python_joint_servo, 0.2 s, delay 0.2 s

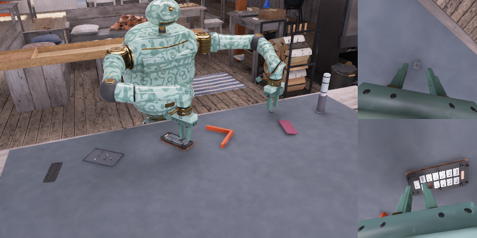R joints 98 30 -93 98 -128 102 107, 525 -114 806, 0 0 -100, -94 -34 0, 24. L joints 97 73 -94 100 114 -95 68, 494 423 797, 0 0 -100, -19 98 0, 44. Torso joints 201. Base. Camera 1531 -666 1503, -78 41 -47, 49 87 -5
right.servo_j([1.713, 0.520, -1.620, 1.712, -2.239, 1.787, 1.866])
right.gripper.move(0.024)
left.servo_j([1.699, 1.267, -1.642, 1.753, 1.997, -1.664, 1.186])
left.gripper.move(0.044)
torso.move(0.201)
base.move(0.000, 0.000, 0.000)

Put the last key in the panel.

left.servo_j([1.691, 1.262, -1.643, 1.747, 1.989, -1.654, 1.176])
left.gripper.move(0.041)
